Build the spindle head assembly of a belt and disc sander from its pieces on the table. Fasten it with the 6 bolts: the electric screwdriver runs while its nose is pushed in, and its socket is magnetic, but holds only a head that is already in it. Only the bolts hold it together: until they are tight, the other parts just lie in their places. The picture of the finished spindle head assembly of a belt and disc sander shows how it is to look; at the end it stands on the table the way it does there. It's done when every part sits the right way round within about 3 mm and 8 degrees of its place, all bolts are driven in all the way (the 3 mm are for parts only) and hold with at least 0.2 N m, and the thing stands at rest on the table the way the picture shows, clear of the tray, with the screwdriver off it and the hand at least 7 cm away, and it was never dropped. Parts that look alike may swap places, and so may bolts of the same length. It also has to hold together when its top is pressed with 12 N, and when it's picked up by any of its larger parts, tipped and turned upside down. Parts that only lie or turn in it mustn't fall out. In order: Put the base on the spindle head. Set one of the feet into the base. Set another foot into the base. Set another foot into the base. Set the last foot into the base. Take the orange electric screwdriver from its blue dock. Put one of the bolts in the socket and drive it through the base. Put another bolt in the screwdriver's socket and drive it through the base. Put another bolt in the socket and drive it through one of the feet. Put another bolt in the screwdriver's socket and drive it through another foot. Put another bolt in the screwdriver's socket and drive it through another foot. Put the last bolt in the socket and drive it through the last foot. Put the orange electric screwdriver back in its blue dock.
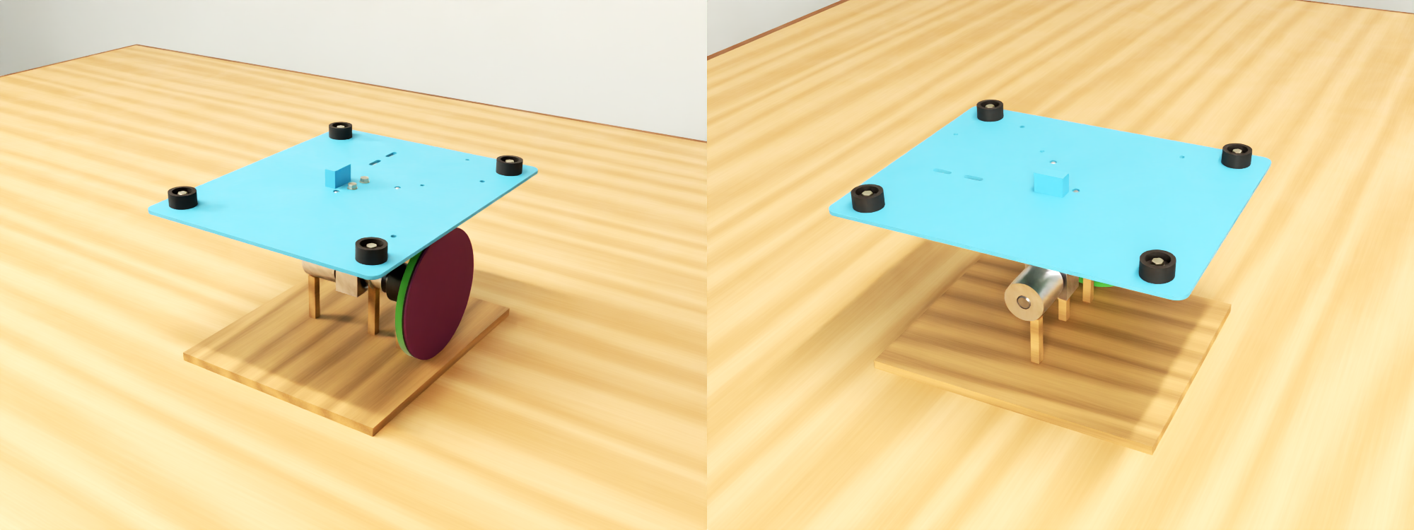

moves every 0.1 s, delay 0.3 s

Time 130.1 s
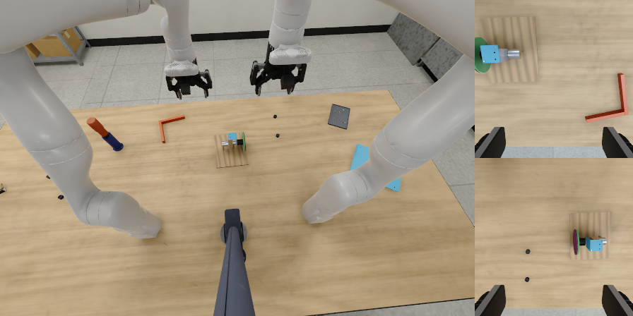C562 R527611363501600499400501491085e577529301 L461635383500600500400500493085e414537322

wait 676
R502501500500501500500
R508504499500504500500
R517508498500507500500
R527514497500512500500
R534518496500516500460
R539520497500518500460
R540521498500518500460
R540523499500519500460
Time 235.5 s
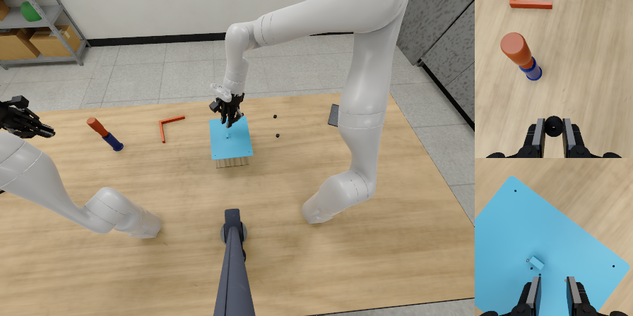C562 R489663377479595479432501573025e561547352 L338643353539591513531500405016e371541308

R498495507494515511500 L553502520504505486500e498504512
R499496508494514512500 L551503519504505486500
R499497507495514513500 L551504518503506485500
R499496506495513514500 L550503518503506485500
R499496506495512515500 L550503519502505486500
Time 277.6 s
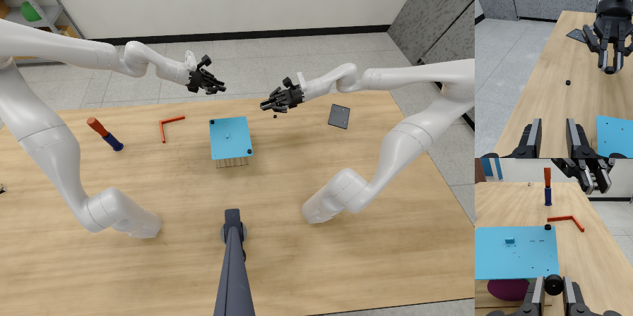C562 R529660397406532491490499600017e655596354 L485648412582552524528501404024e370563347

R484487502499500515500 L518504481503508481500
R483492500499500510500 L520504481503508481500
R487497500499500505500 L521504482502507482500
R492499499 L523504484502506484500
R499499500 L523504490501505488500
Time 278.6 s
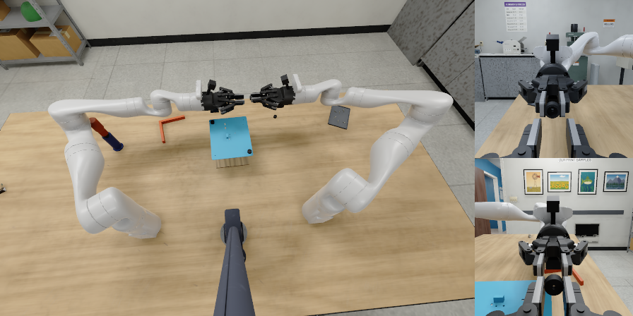C562 R518651399400499491491499600017e659629361 L505651398600500507507502400024e350641367

R499501500
hold
hold
hold
hold
hold
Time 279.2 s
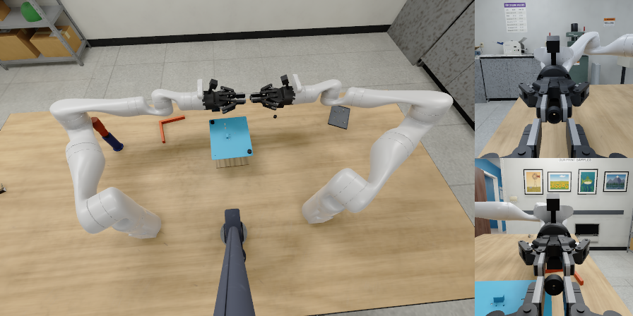C562 R518652399400499491491499600017e659629361 L506651398600501507507503400024e351641368

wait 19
L503503498
L508503499
L514503499
L515504497
L512505497
L508506498
L499501500500500500500
hold
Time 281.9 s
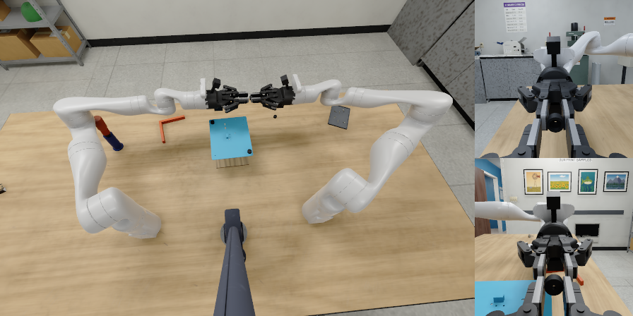C562 R518652399400499491491499600017e659629361 L509650399600501507507504400024e354641370

hold
L502500498
hold
hold
hold
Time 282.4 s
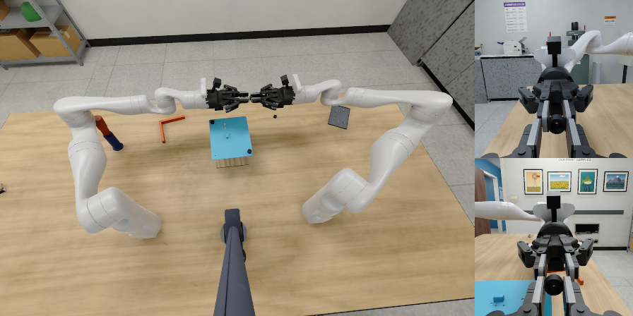C562 R518652399400499491491499600017e659629361 L509650399600501507507504400024e354641370

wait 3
L495501498
L487501497499500499500
L483503498498500499500
L488504496497501498500
L497504497497501498500
L508503499
L512503499
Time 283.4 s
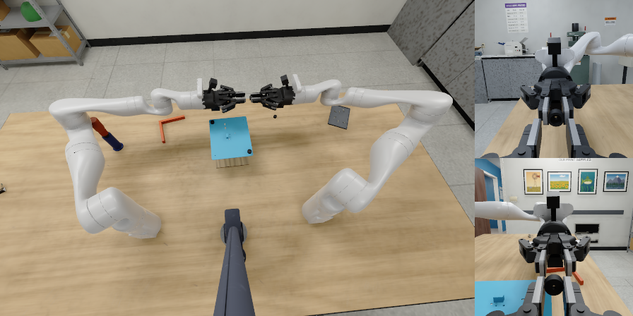C562 R518652399400499491491499600017e659629361 L505650398600501507507503400024e351641368

L509503497
hold
hold
hold
hold
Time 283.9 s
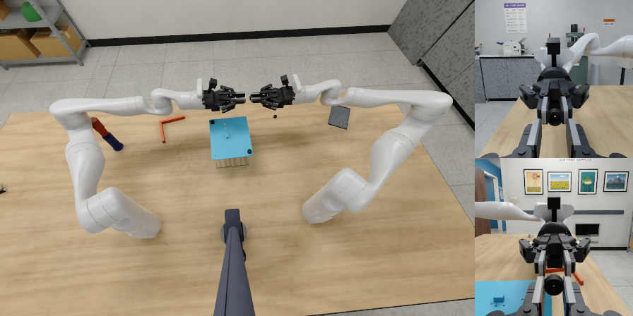C562 R518652399400499491491499600017e659629361 L506650399600500507507502400024e351641368

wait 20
L504506498
L508507499
L511507498
L500500500500500500500
hold
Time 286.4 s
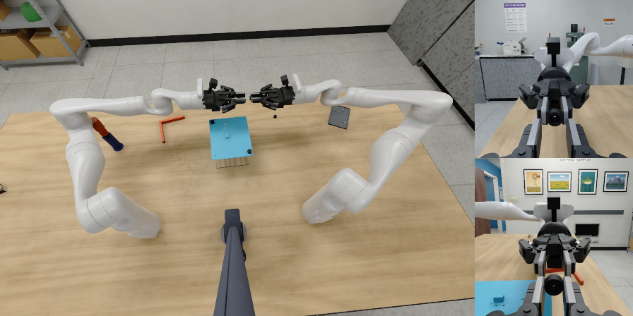C562 R518652399400499491491499600017e659629361 L506650399600500507507503400024e351641368

hold
R500500500 L501500499
hold
hold
hold
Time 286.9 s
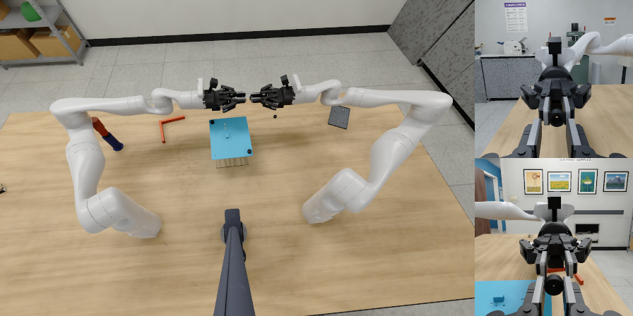C562 R518652399400499491491499600017e659629361 L506650399600501507507503400024e352641368

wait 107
Le501497501
Le501493501
L500500500e501490501
Le501489501
Le502490501
Le502490502
Le502489502
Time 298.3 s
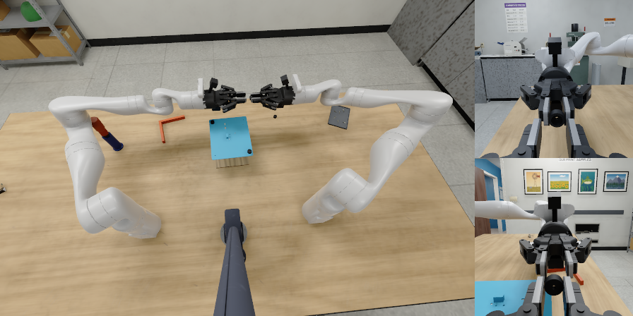C562 R518652399400499491491499600017e659629361 L506650399600501507507503400024e352638369

Le502488502
Le503487502
Le503487502
Le504486502
Le504485502
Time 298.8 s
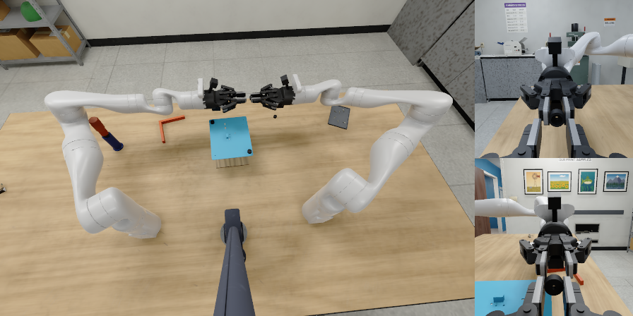C562 R518652399400499491491499600017e659629361 L506650399600501507507503400024e353633369

Le505485502
Le505484502
Le507482502
Le508481502
Le509481502
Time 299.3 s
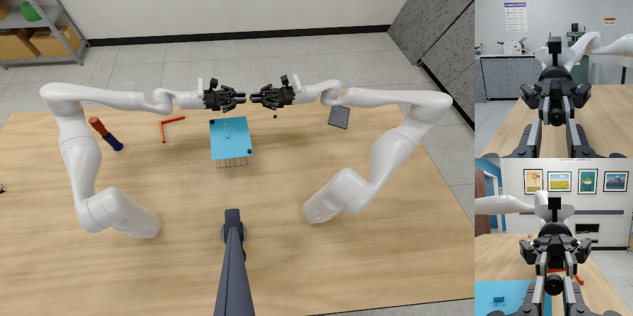C562 R518652399400499491491499600017e659629361 L506650399600501507507503400024e355625370

Le509480502
Le509482502
hold
hold
hold
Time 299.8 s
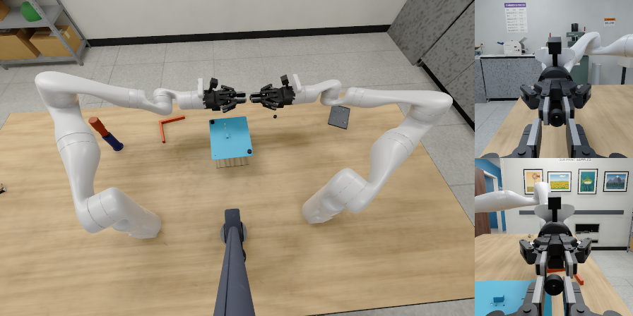C562 R518652399400499491491499600017e659629361 L506650399600501507507503400024e359615371

hold
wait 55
L502501500500500500486
L507502499
L510502498
L509501499
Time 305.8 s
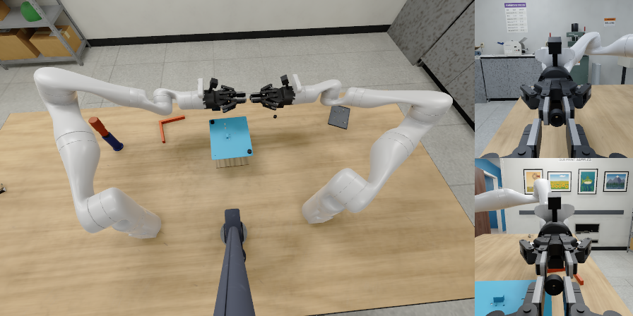C562 R518652399400499491491499600017e659629361 L506650399600501507507503400024e360612371

L506500500
L505500500
L503500500
hold
hold
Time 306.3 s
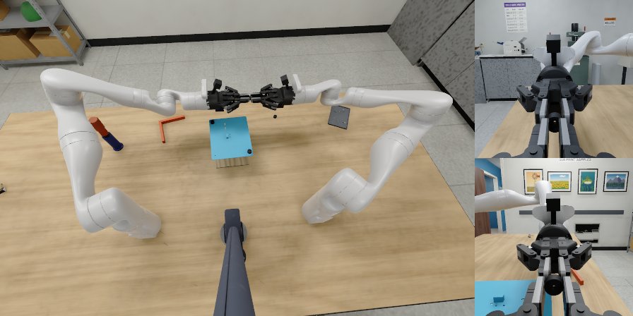C562 R518652399400499491491499600017e659629361 L510651399600501507507503400009e362615373

hold
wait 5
Le494514500
hold
hold
hold
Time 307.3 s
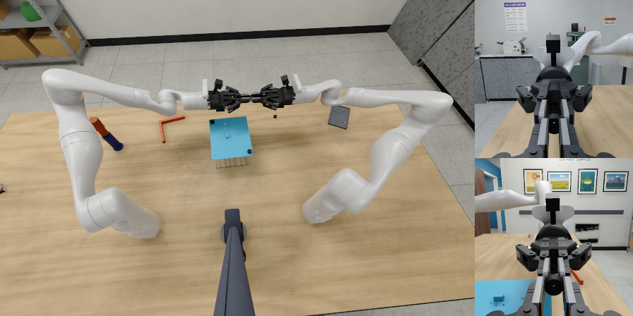C562 R518652399400499491491499600017e659629361 L511651399600501507507503400009e363615373

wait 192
L501500500500500500515
hold
hold
hold
hold
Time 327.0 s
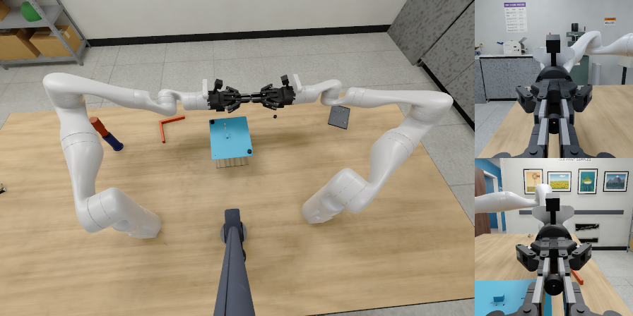C562 R518652399400499491491499600017e659629361 L511651399600501507507503400009e361619373

hold
L501500500
hold
hold
hold
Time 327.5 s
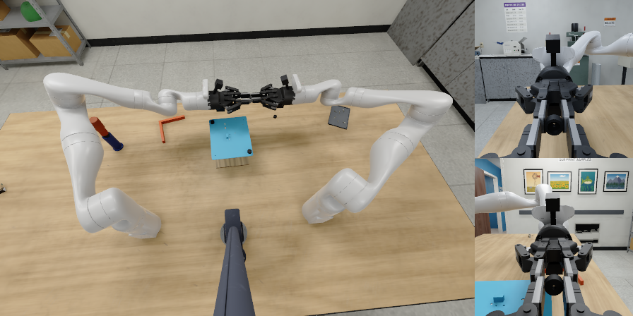C562 R518652399400499491491499600017e659629361 L511651399600501507507503400024e361619373

hold
hold
hold
Le493517499
hold
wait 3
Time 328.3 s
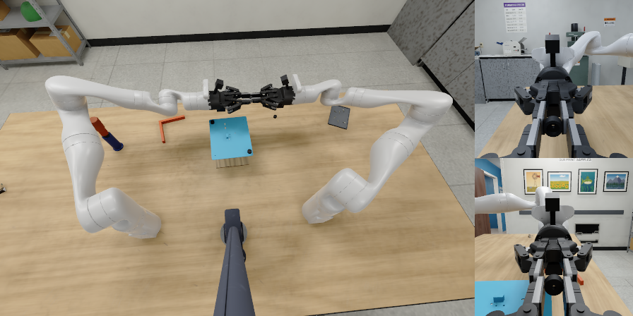C562 R518652399400499491491499600017e659629361 L511651399600501507507503400024e360622373

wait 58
L500500500500500500489
hold
hold
hold
hold
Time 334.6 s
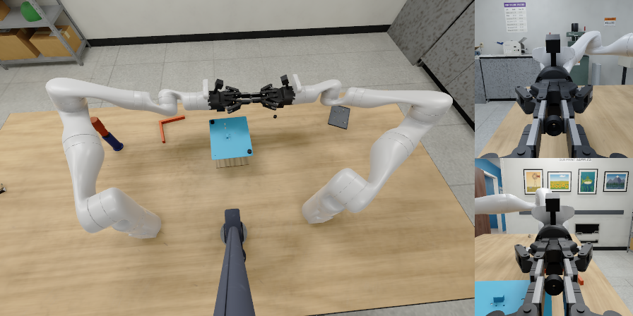C562 R518652399400499491491499600017e659629361 L511651399600501507507503400022e360623373

L500500500500500500495
hold
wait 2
Le497510499
hold
hold
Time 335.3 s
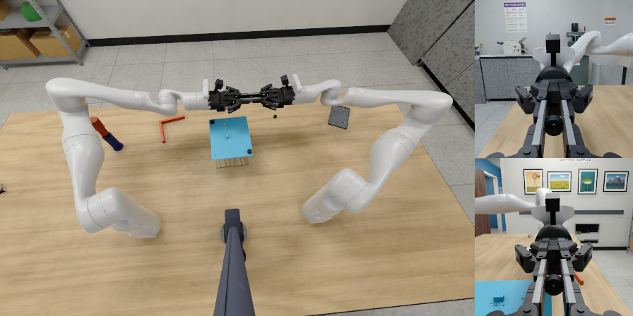C562 R518652399400499491491499600017e659629361 L511651399600501507507503400017e360623373

hold
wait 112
R500500500500500500514
R500500500500500500509
hold
hold
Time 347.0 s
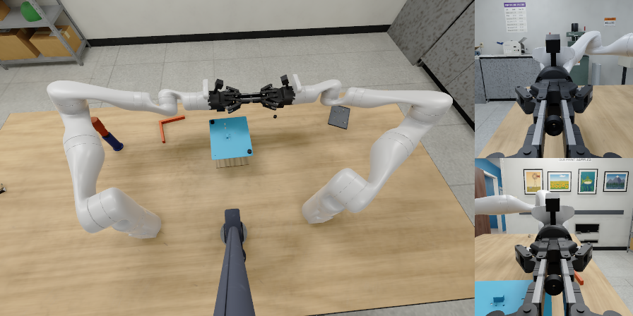C562 R518652399400499491491499600017e659629361 L511651399600501507507503400017e359626373

R501500500 L498500500
R508501501500500499504 L492500498500500501500
R515503503500500497500 L484500495500500503500
R519507507501500491500 L481500489499500508500
R518512508501500486500 L481502484498500514500
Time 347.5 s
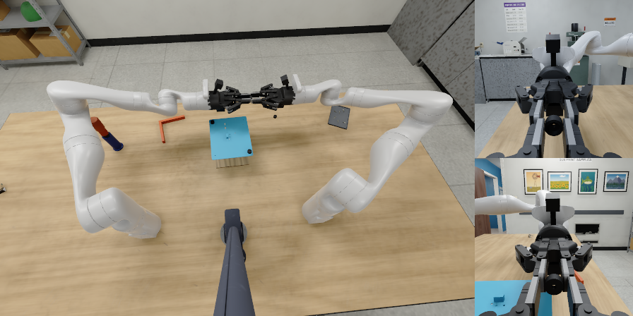C562 R518652399400499491491499600026e659629361 L511651399600501507507503400017e359626373

R517514510502500483500 L483504480498500518500
R514517509502500481500 L483506479498499520500
R513516510502500480500 L486505477498500520500
R513517510501500480500 L487504478499500520500
R511517509501499480500 L488504478499501520500
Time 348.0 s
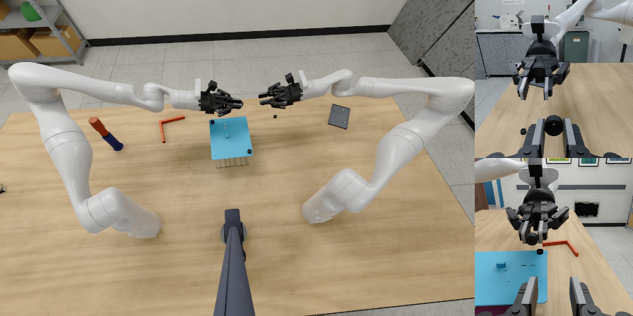C562 R528657402402520492491499600031e659613357 L501652391597522508507502400017e355604365

R510517509502500480500 L489504478498501520500
R511517509502500480500 L489504478498500520500
R512517509502500480500 L490504479498500520500e568437450
R511516508501500481500 L490503479498500519500
R510515507502500482500 L490503481498500518500e559462454
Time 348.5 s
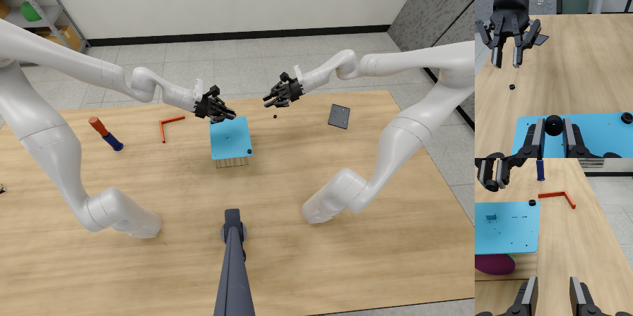C562 R534666407416553492491500600031e646587358 L494655380584555507507502400017e373562347

R509514507502500483500 L491504481498500518500e554472458
R509513508502500483500 L492503481498500517500e549479461
R509513508501500483500 L492503481498500517500
R510513508501500484500 L491503482499500517500e534489469
R510514507502500484500 L491502482499501517500e531492473
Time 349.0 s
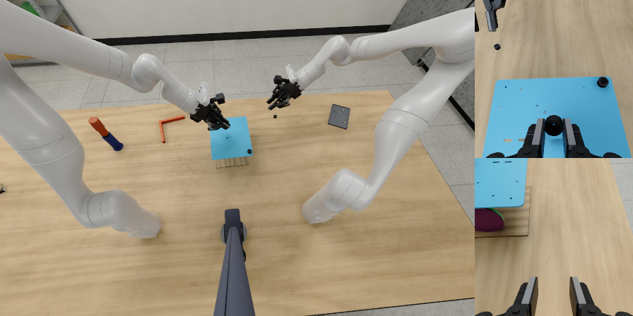C562 R540674411437577494491500600031e628569360 L488657369562578505507501400017e403538324

R509515507502500484500 L491503482498501517500
R507515506502500483500 L491505482498500517500e523497484
R509516506502500482500 L491508481498500517500e525499486
R509517506502500482500 L491508479499501518500
R510519507501500482500 L491511478498501519500e526502494
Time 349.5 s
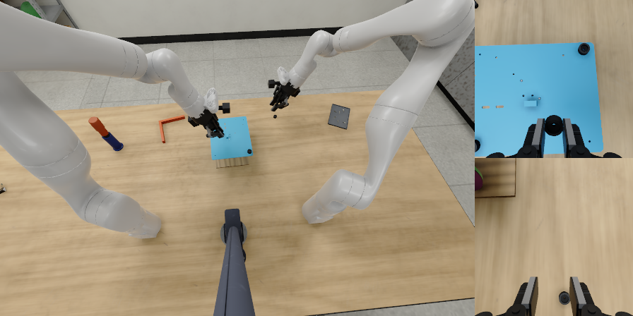C562 R545681415461592495491501600031e609561363 L483658360537593502507500400017e419533308

R510520507501500482500 L492513479498500519500
R508520506502500484500 L494516483499500516500
R505519504502500489500 L497519490500501510500
R502515502 L499518495499501505500
R501509500500500498500
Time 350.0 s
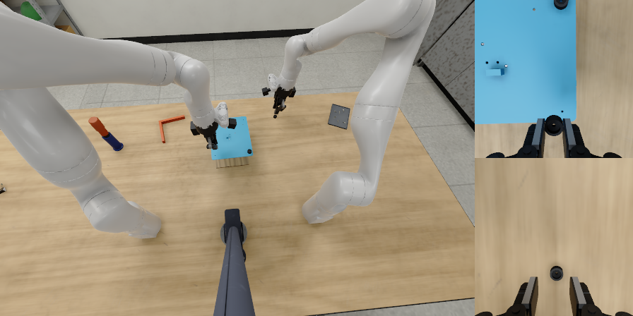C562 R550691419491600497492502600031e588559368 L478663349507600500508499400017e430533303

R500503499
L501500500
hold
hold
hold
